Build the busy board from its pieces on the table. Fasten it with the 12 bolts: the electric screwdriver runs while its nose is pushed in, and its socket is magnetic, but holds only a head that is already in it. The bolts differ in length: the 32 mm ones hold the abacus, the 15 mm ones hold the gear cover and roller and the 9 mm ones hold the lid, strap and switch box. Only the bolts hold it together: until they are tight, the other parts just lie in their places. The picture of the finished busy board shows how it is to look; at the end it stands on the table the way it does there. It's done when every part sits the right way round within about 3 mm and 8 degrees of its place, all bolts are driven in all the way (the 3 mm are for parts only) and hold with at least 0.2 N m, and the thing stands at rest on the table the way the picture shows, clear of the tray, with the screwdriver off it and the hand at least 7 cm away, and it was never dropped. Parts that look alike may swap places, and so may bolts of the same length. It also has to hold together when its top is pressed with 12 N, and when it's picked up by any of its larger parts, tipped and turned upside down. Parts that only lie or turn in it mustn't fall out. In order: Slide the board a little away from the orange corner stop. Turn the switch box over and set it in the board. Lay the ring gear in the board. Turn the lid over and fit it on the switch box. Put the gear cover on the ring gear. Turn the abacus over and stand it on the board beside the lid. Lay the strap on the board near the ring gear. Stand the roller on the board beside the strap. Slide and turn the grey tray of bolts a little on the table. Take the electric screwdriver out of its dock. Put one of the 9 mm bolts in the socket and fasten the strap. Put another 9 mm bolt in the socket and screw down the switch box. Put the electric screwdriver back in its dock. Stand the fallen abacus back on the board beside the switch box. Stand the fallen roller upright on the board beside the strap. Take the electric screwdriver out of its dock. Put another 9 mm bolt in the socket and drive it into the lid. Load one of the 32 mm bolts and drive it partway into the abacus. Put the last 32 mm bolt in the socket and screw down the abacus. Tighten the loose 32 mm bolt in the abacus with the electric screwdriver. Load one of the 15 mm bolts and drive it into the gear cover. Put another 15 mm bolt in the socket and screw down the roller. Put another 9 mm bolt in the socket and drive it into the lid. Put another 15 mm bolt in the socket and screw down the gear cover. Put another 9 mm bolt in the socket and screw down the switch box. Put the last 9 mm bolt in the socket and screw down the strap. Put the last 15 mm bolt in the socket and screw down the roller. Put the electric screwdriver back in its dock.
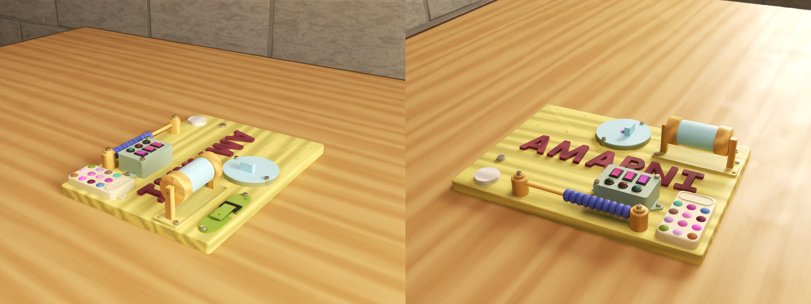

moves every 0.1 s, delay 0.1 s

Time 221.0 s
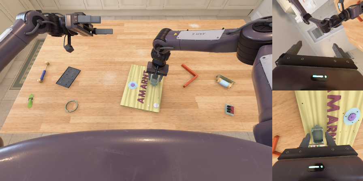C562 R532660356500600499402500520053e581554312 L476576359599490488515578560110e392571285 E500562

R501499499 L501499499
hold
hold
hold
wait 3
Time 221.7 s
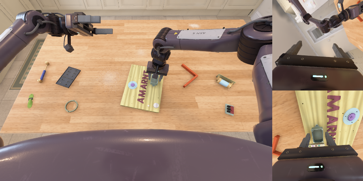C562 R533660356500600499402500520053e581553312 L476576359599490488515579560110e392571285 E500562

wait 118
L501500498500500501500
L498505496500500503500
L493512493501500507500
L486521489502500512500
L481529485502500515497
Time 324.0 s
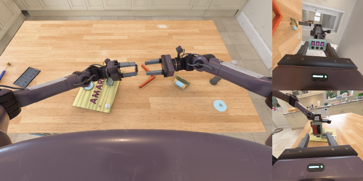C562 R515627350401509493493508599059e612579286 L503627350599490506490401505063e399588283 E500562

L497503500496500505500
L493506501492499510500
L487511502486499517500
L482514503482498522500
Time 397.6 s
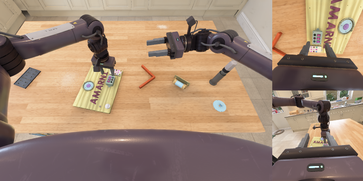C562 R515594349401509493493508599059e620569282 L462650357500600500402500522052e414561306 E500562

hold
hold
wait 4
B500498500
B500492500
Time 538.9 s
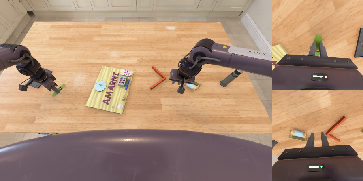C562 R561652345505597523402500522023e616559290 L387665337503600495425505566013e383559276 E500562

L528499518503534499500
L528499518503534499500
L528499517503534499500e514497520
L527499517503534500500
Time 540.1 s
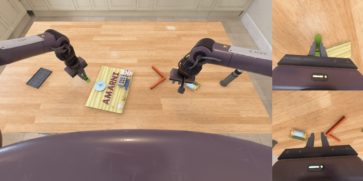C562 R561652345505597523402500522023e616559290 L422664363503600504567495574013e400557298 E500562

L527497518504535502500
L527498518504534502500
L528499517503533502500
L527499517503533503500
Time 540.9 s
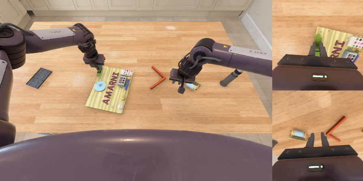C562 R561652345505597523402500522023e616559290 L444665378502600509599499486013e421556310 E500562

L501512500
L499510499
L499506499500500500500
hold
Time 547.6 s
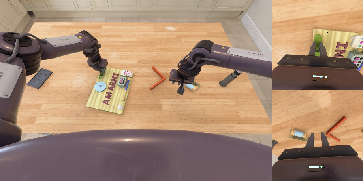C562 R561653345505597523402500522023e616559290 L446673379502599510598500478013e425563310 E500562

L499501498
L499501498
L500501498
hold
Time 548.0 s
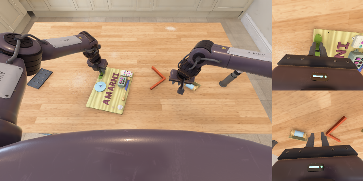C562 R561653345505597523402500522023e616559290 L445674379502599510598500478013e425563310 E500562

L500501499
L500500500
hold
L499499499
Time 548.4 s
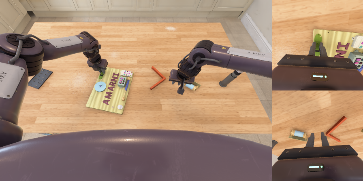C562 R561653345505597523402500522023e616559290 L445674380502600510598500478013e426564310 E500562

L498499498
hold
L499499497
L500499497
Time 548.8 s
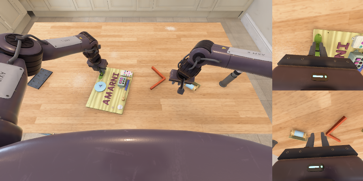C562 R561653345505597523402500522023e616559290 L445674379502599510598500478013e425564310 E500562

L500499498
L500499499
hold
L499499500
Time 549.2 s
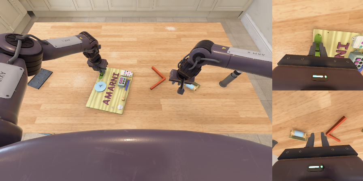C562 R561653345505597523402500522023e616559290 L445674380502599510598500478013e425564310 E500562

hold
L499499499
L499500499
L499501498
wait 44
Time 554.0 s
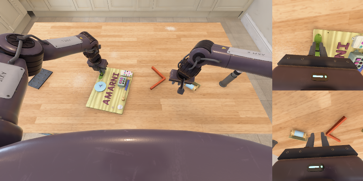C562 R561653345505597523402500522023e615559290 L445675380502599510598500478013e426564311 E500562

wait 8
L500500499500500500515
L500500499500500500510
hold
hold
L499498498
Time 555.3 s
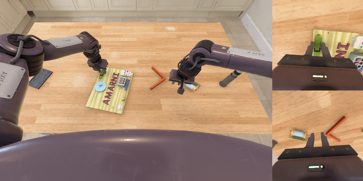C562 R561653345505597523402500522023e616559290 L445675380502600510598500478026e426564310 E500562

L499496498
L499494498
L499488498
L499481498
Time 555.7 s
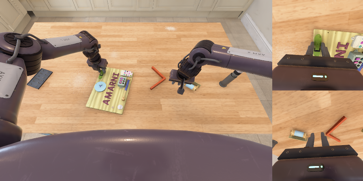C562 R561653345505597523402500522023e616559290 L445673380502599510598500478025e425563310 E500562

L500480499
L500485498
L500492498
hold
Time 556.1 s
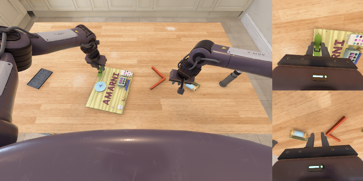C562 R561653345505597523402500522023e616559290 L445666380502599510598500478025e422558310 E500562

L500499499
hold
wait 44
L500500498
L499503497
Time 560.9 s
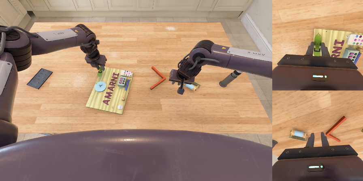C562 R561653345505597523402500522023e616559290 L445666380502599510598500478025e422558310 E500562

L499506496500500501500
L499510497
L500513498
L500512498
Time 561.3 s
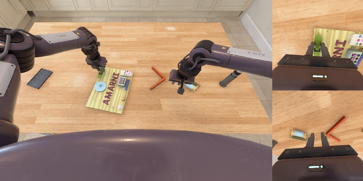C562 R561653345505597523402500522023e616559290 L445670379501600510598501478025e423560310 E500562

L501510499
L500507499
L499503499
L499501499
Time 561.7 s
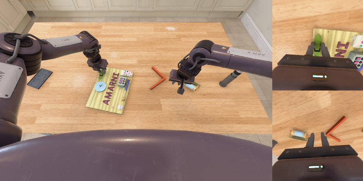C562 R561653345505597523402500522023e616559290 L445674379501600510598501478025e425563310 E500562

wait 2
L500499498500500500490
L500499498500500500490
L500499498500500500490
hold
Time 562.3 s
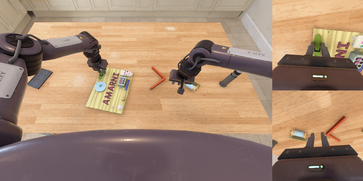C562 R561653345505597523402500522023e616559290 L445674379501600510598501478025e425564310 E500562

hold
hold
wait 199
L500499498500500501500
L500499499
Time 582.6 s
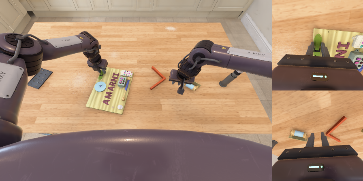C562 R561653345505597523402500522023e616559290 L445674379501600510598501478024e425564310 E500562

L500499499500500501500
L500499499500500501500
L499500499500500501500
hold
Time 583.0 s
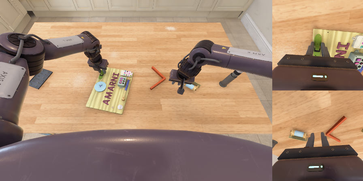C562 R561653345505597523402500522023e616559290 L445674379499600509597503478024e427564311 E500562

L499500498
hold
L499500499
hold
L499500499
L498499498
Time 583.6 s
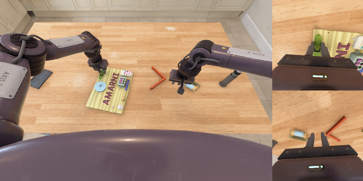C562 R561653345505597523402500522023e616559290 L445675380499600509597503478024e427564311 E500562

hold
L499500497
hold
L500500497
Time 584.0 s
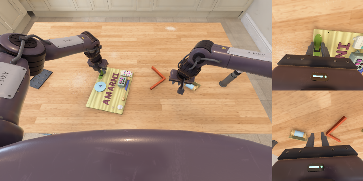C562 R561653345505597523402500522023e616559290 L445675379499600510597503478024e427564311 E500562

hold
L501500498
L500500498
L499500499
hold
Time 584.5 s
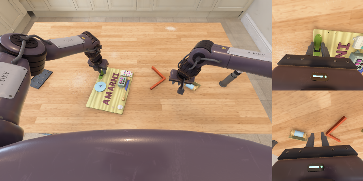C562 R561653345505597523402500522023e616559290 L445675380499600509597503478024e427564311 E500562

L498500498
hold
hold
L499500497
L500500498
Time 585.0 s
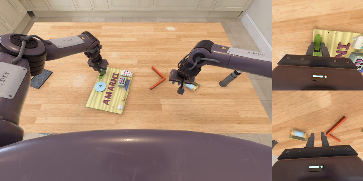C562 R561653345505597523402500522023e615559290 L445675380499600509597503478024e427564311 E500562

hold
hold
L499501498
L499502498
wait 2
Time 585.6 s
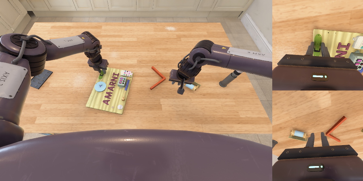C562 R561653345505597523402500522023e615559290 L445675380499600509597503478024e427564311 E500562

hold
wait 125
L499501499
L500500499500500500515
L500500499500500500512
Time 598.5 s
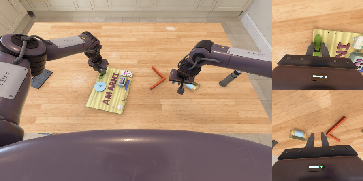C562 R561653345505597523402500522023e616559290 L445675380500600509597502478024e428565311 E500562

hold
hold
hold
hold
hold
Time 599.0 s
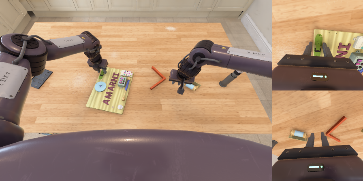C562 R561653345505597523402500522023e616559290 L445675380499600509598503478036e428565311 E500562

L501498498
L501494498
L500486499
L500481499
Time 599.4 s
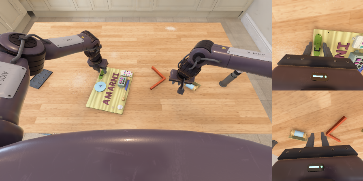C562 R561653345505597523402500522023e616559290 L445673379500600509597502478036e427564311 E500562

L499481498
L500485498
L500492499
hold
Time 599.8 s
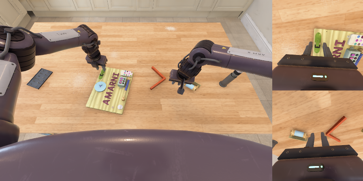C562 R561653345505597523402500522023e616559290 L445666380499600509597503478036e424559311 E500562

L500499498
hold
hold
hold
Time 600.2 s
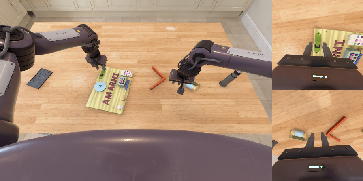C562 R561653345505597523402500522023e616559290 L445666379499600509597503478036e424558311 E500562

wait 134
L500497499
L500492499
L500491498
L499494498
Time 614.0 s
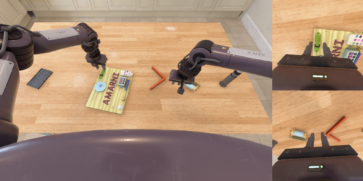C562 R561653345505597523402500522023e616559290 L445664380500600509597503478036e423558310 E500562

hold
hold
hold
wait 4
B500497500
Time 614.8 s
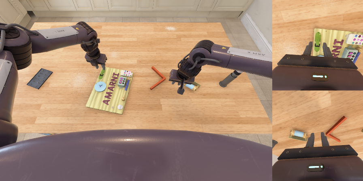C562 R561653345505597523402500522023e616559290 L445664380499600509597503478036e423557310 E500562

B500489500
B500479500
B500468500
B499459499
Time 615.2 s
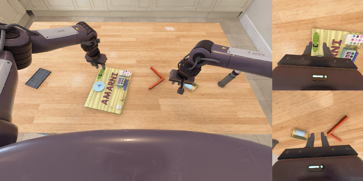C562 R562653345506597523402500522023e618559290 L446664380500600509598502478036e425557310 E500562

B499451499
B499446500
B500442500
B500441500
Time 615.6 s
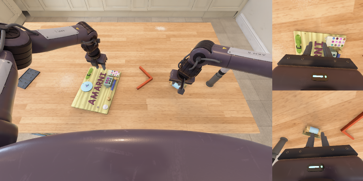C562 R561653345505597523402500522023e616559290 L446664380500600509597502478036e423557311 E500562

L500500499 B499441499
B499443499
B500447500
B500453500
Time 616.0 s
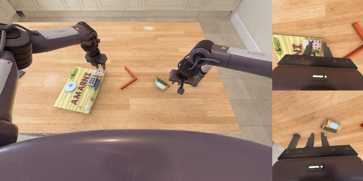C562 R561653345505597523402500522023e615559290 L445664379499600509597503478036e423557310 E500562

B499460500
B499470500
B500480500
B500490500
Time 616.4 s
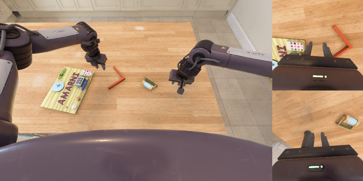C562 R560654345505597523402500522023e614559290 L445664380499600509597503478036e421557310 E500562

hold
hold
hold
hold
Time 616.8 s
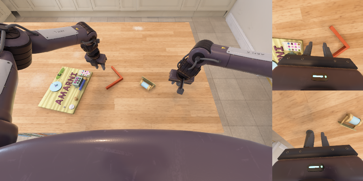C562 R561653345505597523402500521023e615559290 L445664380500600509598502478036e423557310 E500562

hold
hold
hold
hold
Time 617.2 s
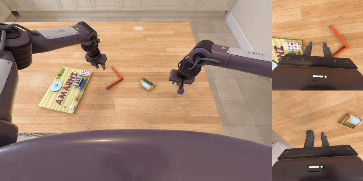C562 R561653345505597523402500522023e615559290 L445664380499600509597503478036e423557310 E500562

hold
hold
hold
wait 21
R502499499 L504499496501501499500
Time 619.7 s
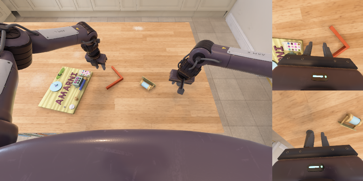C562 R561653345505597523402500522023e616559290 L446664380499600509597503478036e423557310 E500562

R506499499 L510498493503502498504
R511499499 L519498489505504497500
R516499499 L530499484507506495516
R522499499 L538499481508507494500
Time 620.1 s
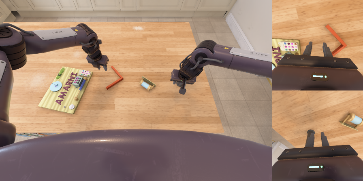C562 R564653345505597523402500522023e617559288 L450664377503599513597501475036e419556309 E500562

R525500498 L541498479509508493528
R527500498 L543499479510508493500
R527500499 L543500479510508493517
R526500499 L543500478510508494500
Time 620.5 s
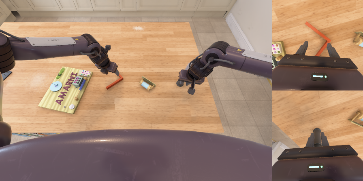C562 R574654345505597523402500522023e622558281 L468663369514596525593496463068e412556306 E500562

R526499499 L543498478511508494516e501505500
R526498499 L543497477511508494500
R525498499 L544497477511508494511
R526499499 L543501478511507494500
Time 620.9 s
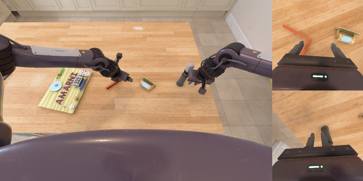C562 R586653345505597523402500522023e626557274 L487663360526589538587495451097e412559306 E500562

R528499499 L541506479512507495500
R526499499 L536511481512507495500
R522499500 L532514483511506496500e519518504
R516499499 L523514488509505497500
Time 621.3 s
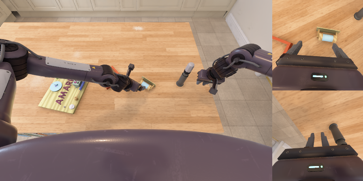C562 R598653345505597523402500521023e629556269 L506665351537579549581498442108e417566307 E500562

R510499499 L515511492506503497500
R506499499 L506506496503502498500e503512498
hold
L499499499
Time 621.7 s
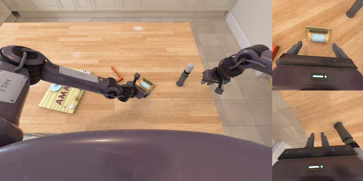C562 R603654346505597523402500522023e630556266 L513670347542573554578501437108e421572307 E500562

hold
hold
hold
hold
hold
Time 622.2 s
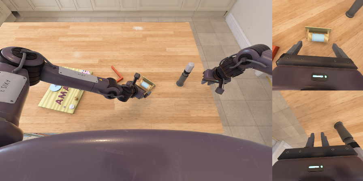C562 R604653346505597523402500522023e630556266 L513670347543573554578501437108e421572307 E500562

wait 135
L501500502
L504501504
L508502508500499500500
L510503512
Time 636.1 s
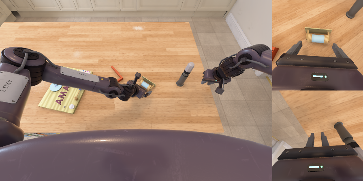C562 R604653346505597523402500522023e630556266 L515671349542573554578501437108e422572308 E500562

L510504512
L508506510
L506506507
L504506505
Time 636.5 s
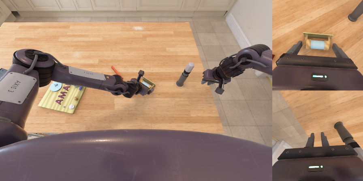C562 R603653346505597523402500522023e630556266 L519673354542573554578501438108e427575308 E500562

L502505504
L502503503
hold
hold
